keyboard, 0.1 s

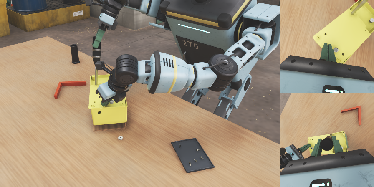R -174 378 1028, -43 87 -25, -18 18 97, 33. L -127 530 840, -41 82 40, 71 1 70, 1. Base. Camera 656, 0 51 86, 100 0 0

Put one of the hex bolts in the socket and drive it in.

R> x10 L> z5
